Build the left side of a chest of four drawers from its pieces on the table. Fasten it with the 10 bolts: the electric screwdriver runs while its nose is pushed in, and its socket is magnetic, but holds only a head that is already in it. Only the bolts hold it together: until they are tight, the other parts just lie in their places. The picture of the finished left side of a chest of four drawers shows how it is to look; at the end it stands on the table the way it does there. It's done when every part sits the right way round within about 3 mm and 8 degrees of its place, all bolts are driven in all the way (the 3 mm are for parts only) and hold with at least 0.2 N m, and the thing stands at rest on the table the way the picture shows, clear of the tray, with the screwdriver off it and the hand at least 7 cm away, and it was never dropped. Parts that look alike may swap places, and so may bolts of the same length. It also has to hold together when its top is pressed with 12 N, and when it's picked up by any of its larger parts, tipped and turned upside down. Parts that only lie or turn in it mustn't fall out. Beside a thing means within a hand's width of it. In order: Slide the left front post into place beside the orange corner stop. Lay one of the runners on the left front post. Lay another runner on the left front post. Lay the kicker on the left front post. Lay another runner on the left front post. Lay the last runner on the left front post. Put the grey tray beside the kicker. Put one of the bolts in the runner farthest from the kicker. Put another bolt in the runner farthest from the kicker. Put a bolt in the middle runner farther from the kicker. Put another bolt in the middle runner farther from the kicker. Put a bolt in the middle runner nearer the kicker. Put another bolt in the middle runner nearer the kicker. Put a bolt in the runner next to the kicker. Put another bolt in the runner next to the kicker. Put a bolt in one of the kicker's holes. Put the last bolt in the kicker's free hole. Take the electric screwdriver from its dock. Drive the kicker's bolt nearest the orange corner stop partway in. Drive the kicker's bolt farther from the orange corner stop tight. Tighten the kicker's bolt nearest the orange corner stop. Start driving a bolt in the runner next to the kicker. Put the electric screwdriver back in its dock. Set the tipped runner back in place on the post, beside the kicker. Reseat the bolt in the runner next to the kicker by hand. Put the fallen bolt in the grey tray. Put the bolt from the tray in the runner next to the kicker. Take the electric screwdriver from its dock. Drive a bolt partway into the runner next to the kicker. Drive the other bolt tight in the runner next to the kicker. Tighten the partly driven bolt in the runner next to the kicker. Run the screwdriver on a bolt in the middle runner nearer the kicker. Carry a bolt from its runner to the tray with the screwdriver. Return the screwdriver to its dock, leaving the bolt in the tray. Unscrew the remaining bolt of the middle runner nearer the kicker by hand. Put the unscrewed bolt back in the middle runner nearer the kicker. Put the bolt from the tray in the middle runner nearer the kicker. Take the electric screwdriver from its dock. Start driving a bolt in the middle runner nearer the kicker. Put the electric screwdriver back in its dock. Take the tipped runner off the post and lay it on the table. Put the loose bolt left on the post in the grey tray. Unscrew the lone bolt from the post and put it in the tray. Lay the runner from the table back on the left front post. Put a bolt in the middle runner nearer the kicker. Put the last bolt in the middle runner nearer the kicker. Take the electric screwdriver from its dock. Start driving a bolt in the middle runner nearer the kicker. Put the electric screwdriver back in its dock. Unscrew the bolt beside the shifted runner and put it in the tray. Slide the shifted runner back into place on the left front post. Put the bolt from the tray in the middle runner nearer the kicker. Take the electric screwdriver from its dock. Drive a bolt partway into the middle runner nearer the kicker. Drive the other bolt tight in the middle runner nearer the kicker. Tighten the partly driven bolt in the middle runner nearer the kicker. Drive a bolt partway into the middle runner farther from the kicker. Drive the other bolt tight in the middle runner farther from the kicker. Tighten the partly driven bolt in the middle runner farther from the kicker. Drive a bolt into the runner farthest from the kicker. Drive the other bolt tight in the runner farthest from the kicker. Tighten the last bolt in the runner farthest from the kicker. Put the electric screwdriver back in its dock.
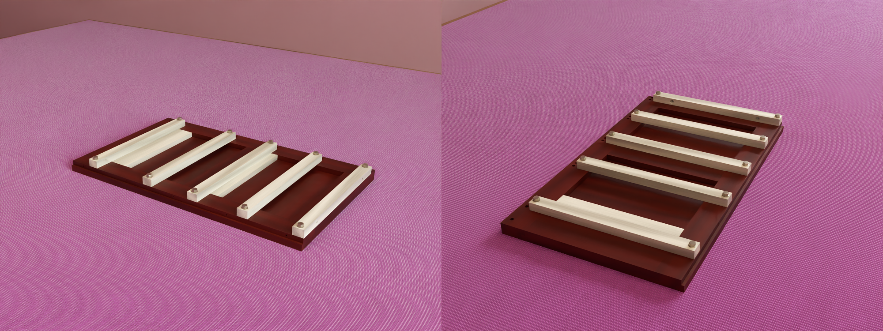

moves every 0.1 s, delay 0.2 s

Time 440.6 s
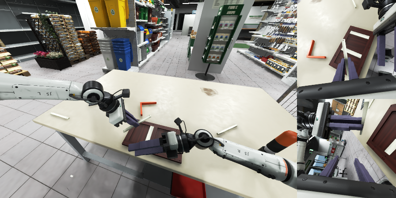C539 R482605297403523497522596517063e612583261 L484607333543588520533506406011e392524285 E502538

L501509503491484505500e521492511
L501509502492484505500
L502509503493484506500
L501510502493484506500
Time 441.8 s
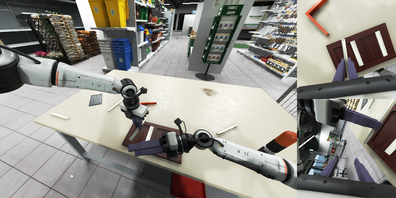C539 R482606297403523497522596517063e612584261 L486620338508600505588495454011e421522298 E502538

L501513501497492503500
L501514501499496502500e510506503
L500514500
L500509500
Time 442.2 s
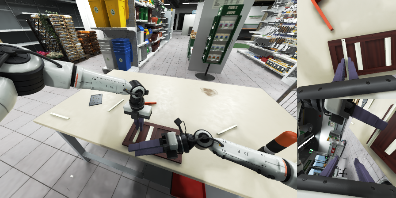C539 R482606297403523497522596517063e612584261 L486625338500600499596499472011e429525301 E502538

L500504500500500499500
L500502500
hold
hold
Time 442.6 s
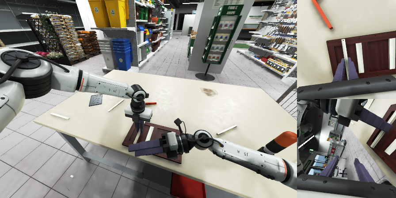C539 R482606297403523497522596517063e612584261 L486629338500600499596500473011e431527301 E502538

hold
L500500500
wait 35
L500502500
L500503501
L500503501
L500503501
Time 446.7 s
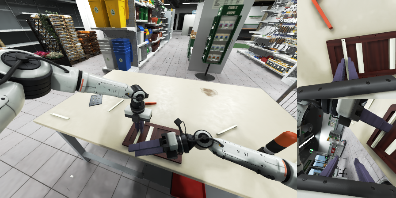C539 R482606297403523497522596517063e612584261 L486630338500600499596500473011e431528301 E502538

L500502501500501500500
L500501501
L500501500
L500501499
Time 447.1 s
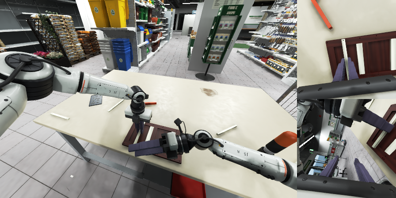C539 R482606297403523497522596517063e612584261 L486631339500600499596500472011e431529302 E502538

hold
L500501500
hold
L500501500
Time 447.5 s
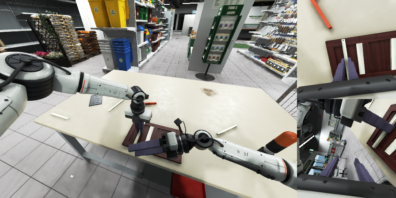C539 R482606297403523497522596517063e612584261 L486631339500600499596500472011e431529302 E502538

L500502500
L500503500
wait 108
E488500
E461501
E428501
